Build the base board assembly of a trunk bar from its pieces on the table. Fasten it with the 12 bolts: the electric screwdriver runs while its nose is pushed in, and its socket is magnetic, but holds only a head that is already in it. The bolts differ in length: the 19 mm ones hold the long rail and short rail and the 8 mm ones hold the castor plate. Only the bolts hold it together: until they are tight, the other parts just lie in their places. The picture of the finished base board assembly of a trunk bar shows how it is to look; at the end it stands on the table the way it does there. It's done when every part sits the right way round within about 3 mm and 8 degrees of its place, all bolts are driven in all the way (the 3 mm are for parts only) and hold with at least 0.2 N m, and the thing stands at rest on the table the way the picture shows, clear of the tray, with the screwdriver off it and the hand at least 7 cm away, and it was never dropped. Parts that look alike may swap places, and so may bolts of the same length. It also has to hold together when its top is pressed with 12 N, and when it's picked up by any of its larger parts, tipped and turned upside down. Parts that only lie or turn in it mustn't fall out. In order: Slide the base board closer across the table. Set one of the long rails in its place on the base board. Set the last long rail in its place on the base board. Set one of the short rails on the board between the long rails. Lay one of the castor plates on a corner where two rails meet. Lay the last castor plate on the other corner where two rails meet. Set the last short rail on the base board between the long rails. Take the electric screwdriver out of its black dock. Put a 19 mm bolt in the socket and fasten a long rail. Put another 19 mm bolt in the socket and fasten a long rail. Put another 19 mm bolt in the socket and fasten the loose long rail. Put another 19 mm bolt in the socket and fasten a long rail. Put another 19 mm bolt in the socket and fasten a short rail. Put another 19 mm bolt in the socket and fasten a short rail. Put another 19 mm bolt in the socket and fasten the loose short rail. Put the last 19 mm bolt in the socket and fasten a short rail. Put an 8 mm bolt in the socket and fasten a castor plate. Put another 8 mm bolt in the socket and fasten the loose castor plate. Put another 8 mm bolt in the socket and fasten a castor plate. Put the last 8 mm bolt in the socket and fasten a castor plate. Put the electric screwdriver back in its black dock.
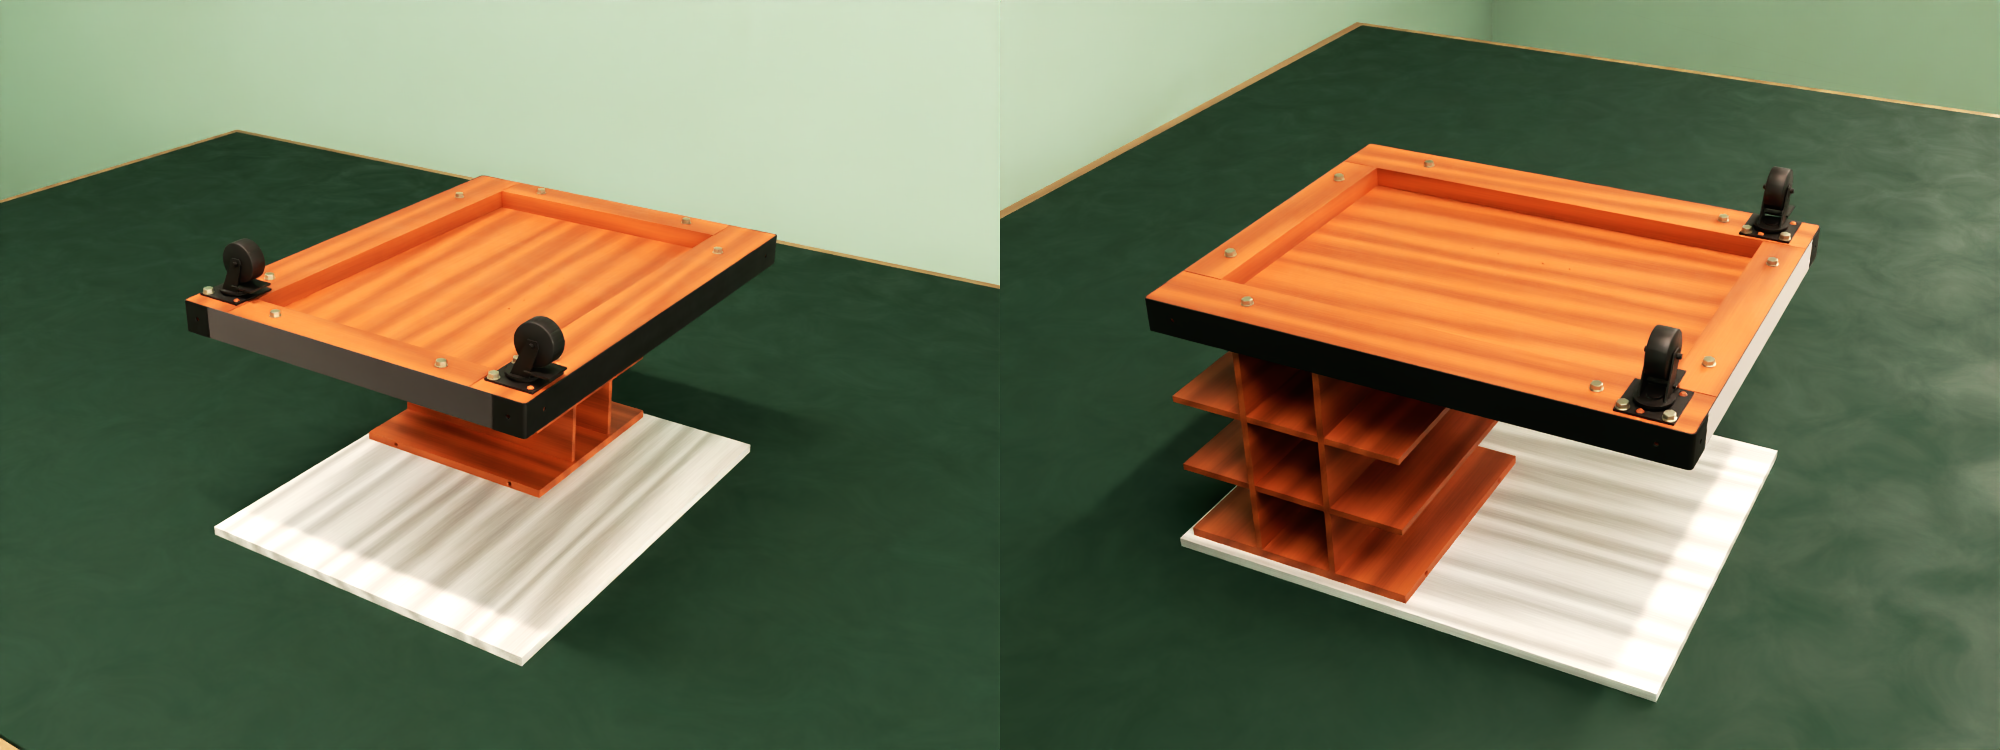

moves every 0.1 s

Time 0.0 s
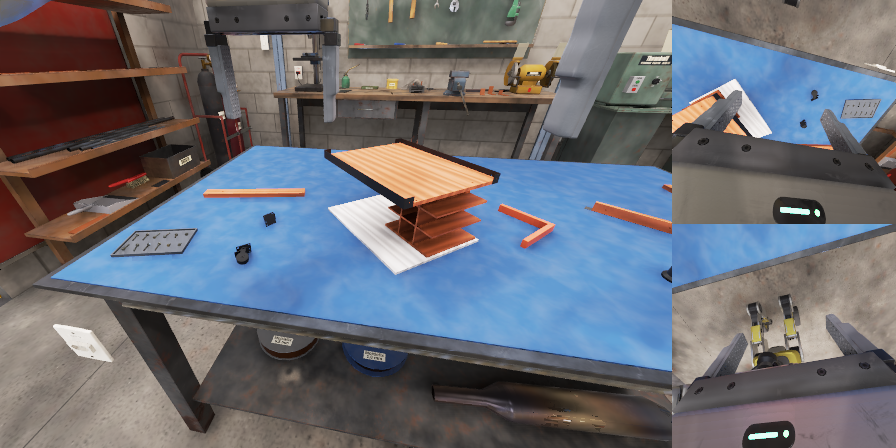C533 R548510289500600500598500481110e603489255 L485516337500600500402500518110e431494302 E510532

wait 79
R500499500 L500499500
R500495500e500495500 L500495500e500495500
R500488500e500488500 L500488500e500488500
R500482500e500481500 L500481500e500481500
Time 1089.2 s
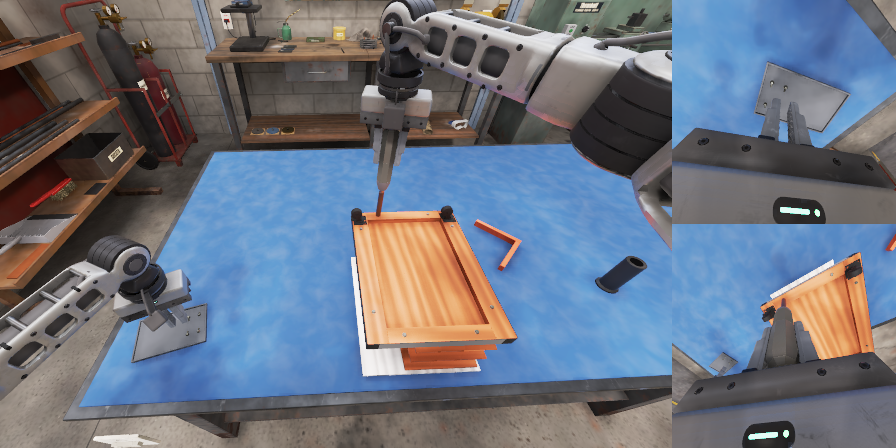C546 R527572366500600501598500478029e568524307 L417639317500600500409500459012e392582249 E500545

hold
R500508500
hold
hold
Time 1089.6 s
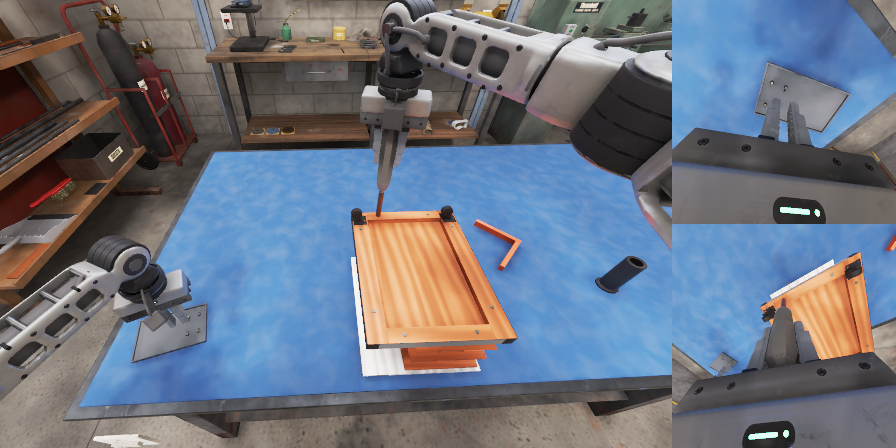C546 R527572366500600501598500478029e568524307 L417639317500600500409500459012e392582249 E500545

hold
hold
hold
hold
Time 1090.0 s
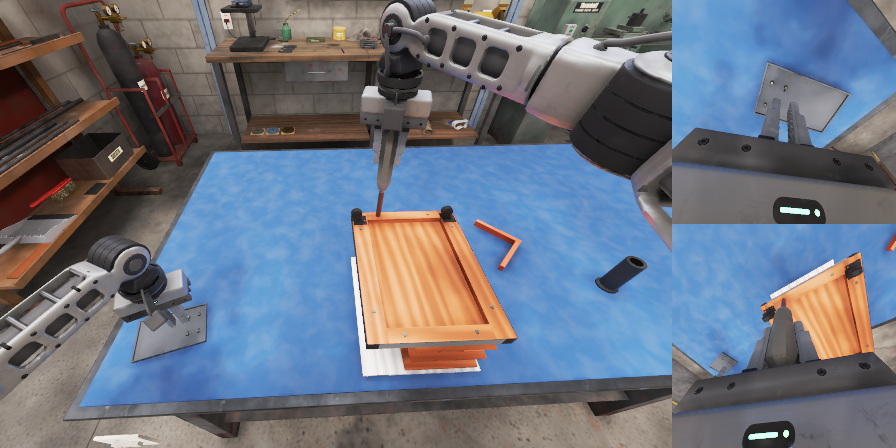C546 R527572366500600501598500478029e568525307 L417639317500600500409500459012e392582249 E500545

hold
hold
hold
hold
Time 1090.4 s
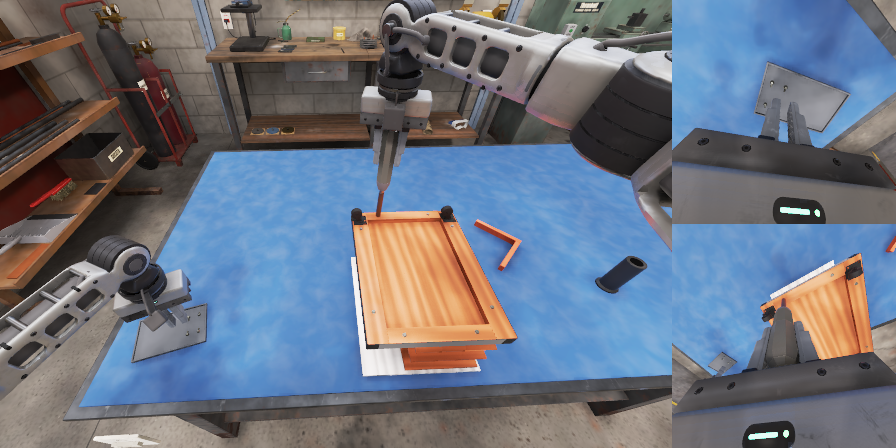C546 R527573366500600501598500478029e568525307 L417639317500600500409500459012e392582249 E500545

hold
hold
hold
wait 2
L500502500
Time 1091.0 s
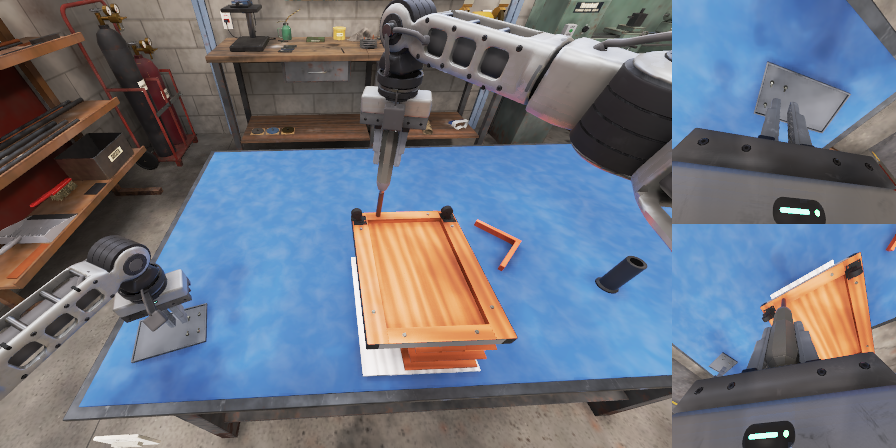C546 R527573366500600501598500478029e568525307 L417639317500600500409500459012e392582249 E500545

L499508500
L500514501
L501517501500499500500
L501516501
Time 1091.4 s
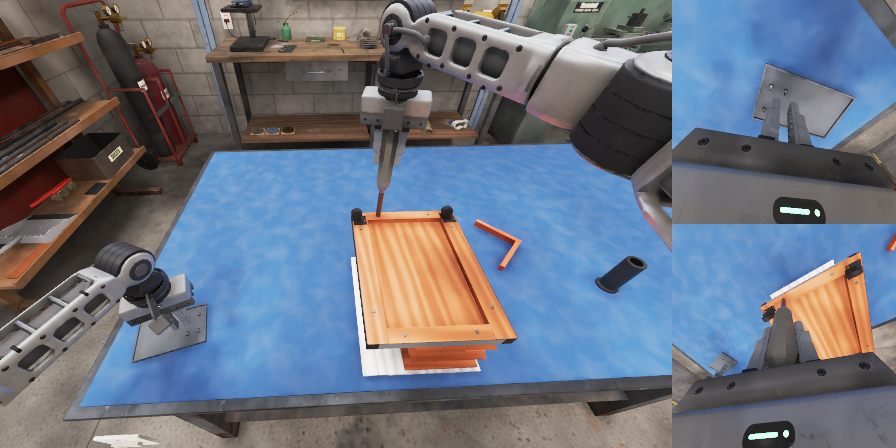C546 R527573366500600501598500478029e568525307 L417644317500600500409500459012e394583249 E500545

L501514501
L501511501
L499509501
L499508501
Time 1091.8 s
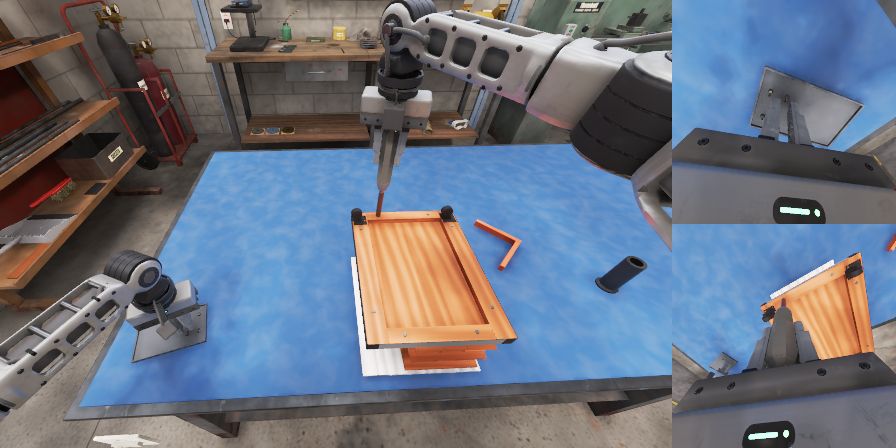C546 R527573366500600501598500478029e568525307 L417648317500600500409500458012e395585249 E500545

L499507500
L500505500
R500508500
hold
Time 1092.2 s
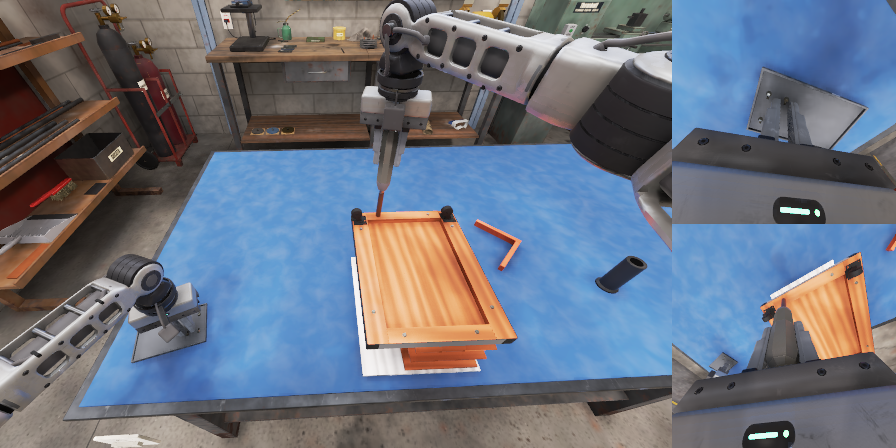C546 R527573366500600501598500478029e568525307 L417651317500600500409500458012e396585249 E500545

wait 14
L500500501500500500495
hold
hold
L501501500
hold
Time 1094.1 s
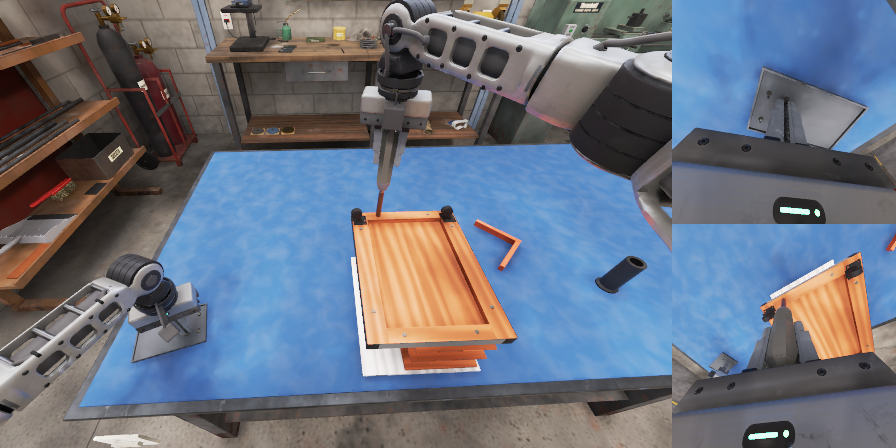C546 R527573366500600501598500478029e568525307 L417651317500600501409500458004e396585249 E500545

L501502499
hold
L501502500
hold
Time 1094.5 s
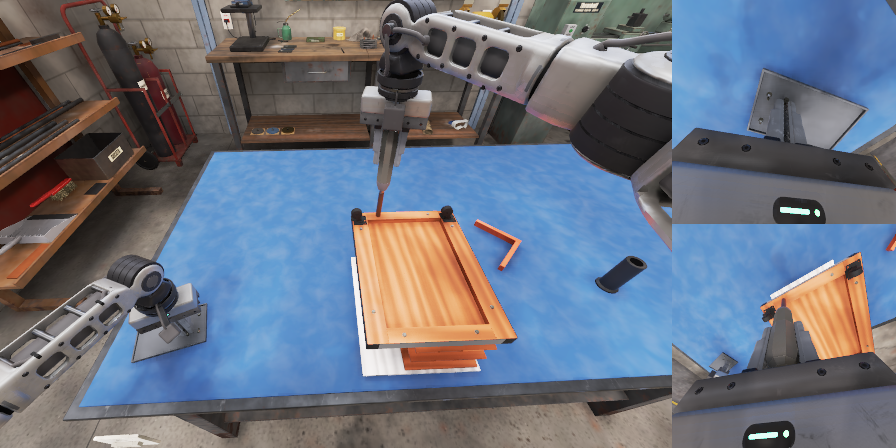C546 R527573366500600501598500478029e568525307 L417651317500600501409500458004e396586249 E500545

hold
hold
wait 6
L500502500499500500497
hold
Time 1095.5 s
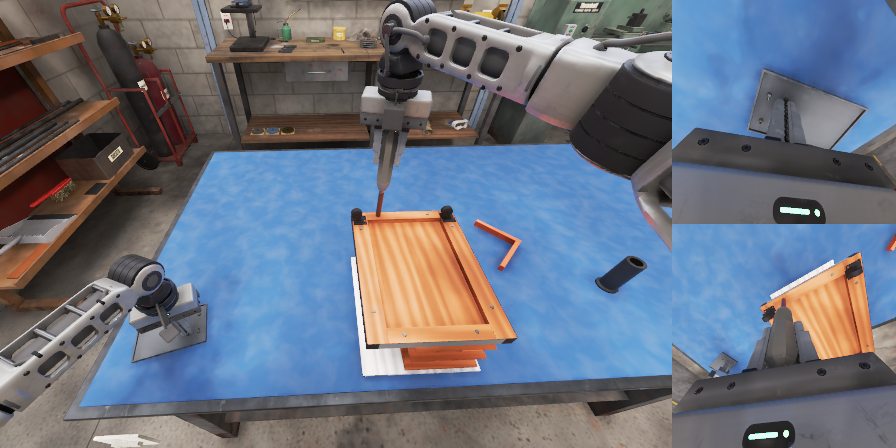C546 R527573366500600501598500478029e568525307 L417651317500600500409500458002e396586249 E500545

L500502500500500500500
hold
hold
L500502500500500500504
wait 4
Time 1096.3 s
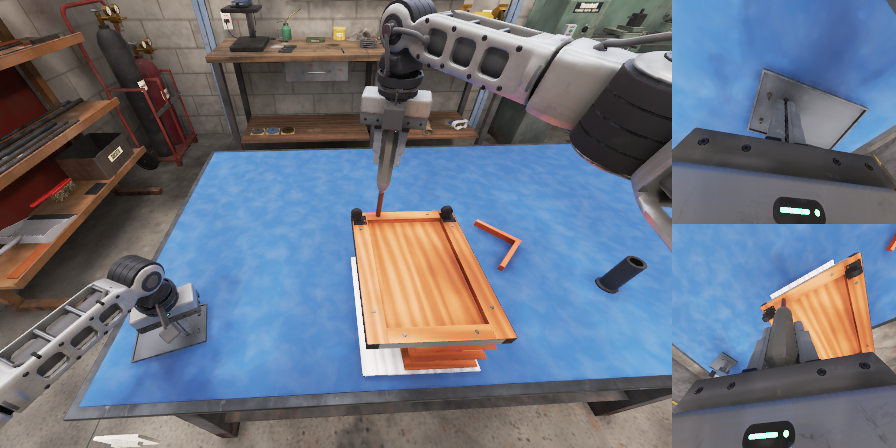C546 R527573366500600501598500478029e568525307 L417651317500600501409500458002e396586249 E500545

hold
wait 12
R500503500 L500497500
R499496501 L501489501499499499500
R500487501 L507480501499497496500
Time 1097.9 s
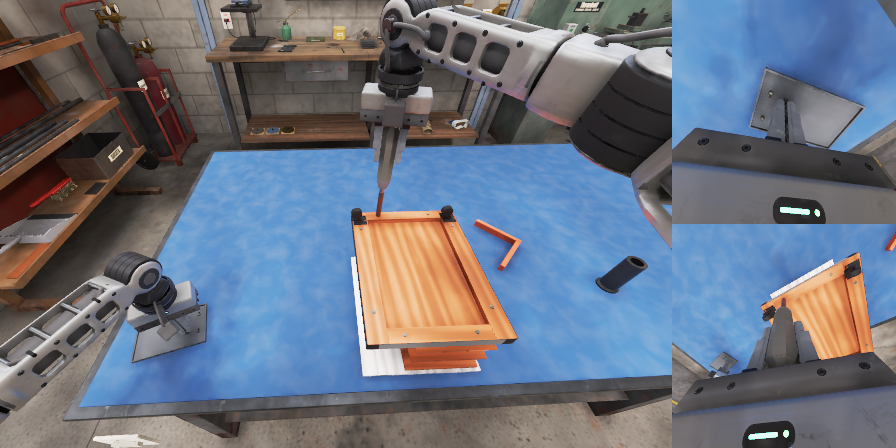C546 R527571366500600501598500478029e567524307 L417649317501600500409501458002e395585249 E500545

R500479501 L516476501499493492500
R498467497 L529480502499487485500
R493463491 L543488505497481477500
R485472481 L552494506494478473500
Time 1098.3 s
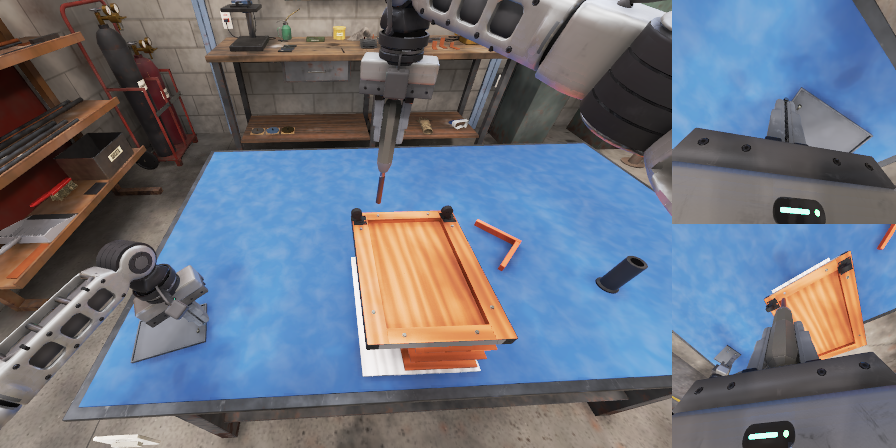C546 R524558364500600501597501478029e566518306 L432641318527596499424521439002e398587249 E500545

R476487470 L555497506492477472500
R472496463 L556497504490478472500
R470497462 L556496503488479471500
R469498463 L555494503485481471500
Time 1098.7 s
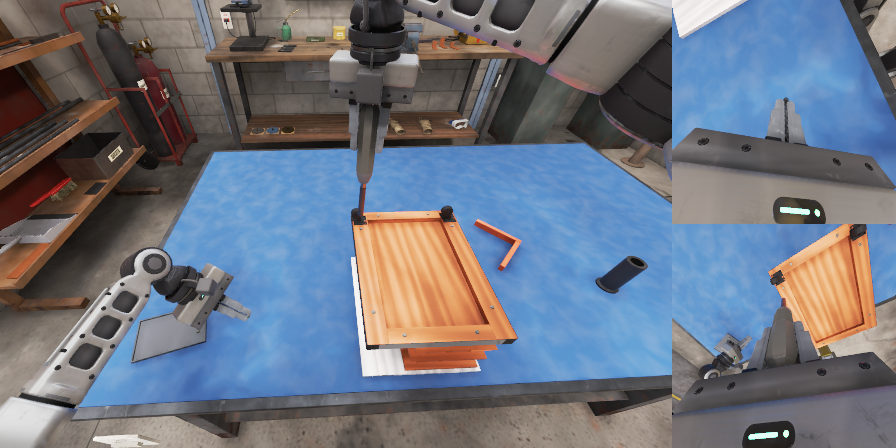C546 R514556351500600501598500478029e569516305 L453639320560580499455533417002e410596249 E500545

R468500463 L553492502483483472500
R468500462 L551492502482485472500
R468499462 L550493503481486472500
R469501461 L545493503482489475500
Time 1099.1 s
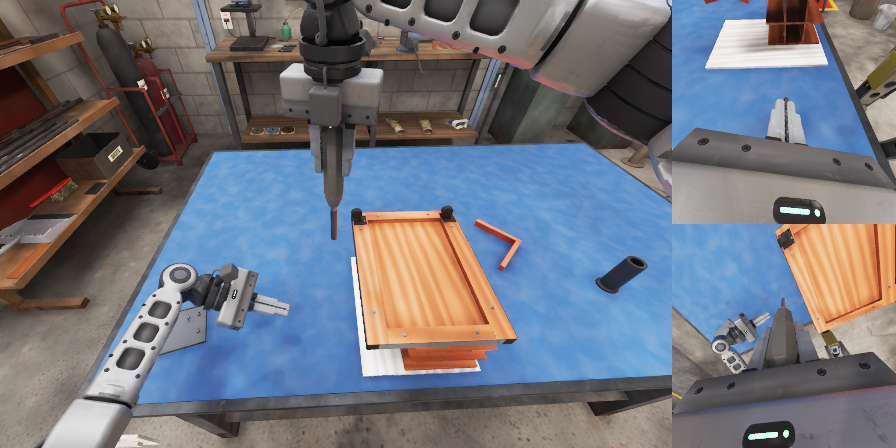C546 R499556333500600501598500478029e565516306 L478636321590544499491517402002e424601250 E500545

R471506461 L539492502484492479500
R477518468 L529493501487495484500
R484531477 L519496502491497489500
R492542488 L510498502495499494500
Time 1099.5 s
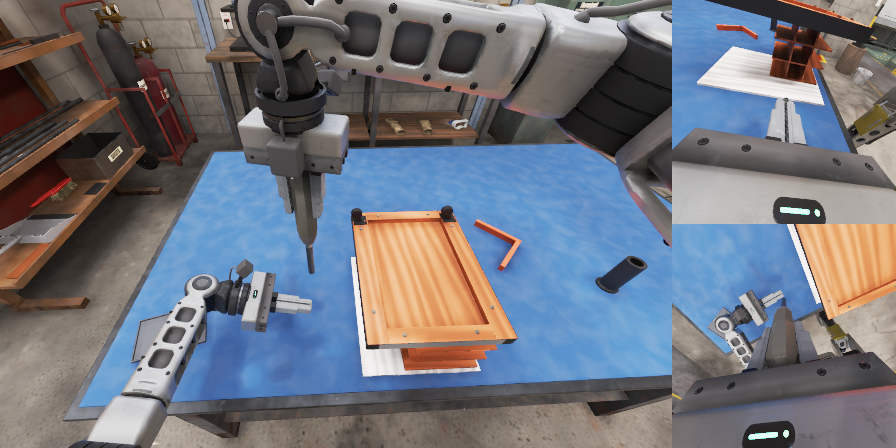C546 R490564321500600501598500478029e560519307 L488633322597525499499501400002e434603252 E500545

R497545496
R500543499
R500537500
R499528500
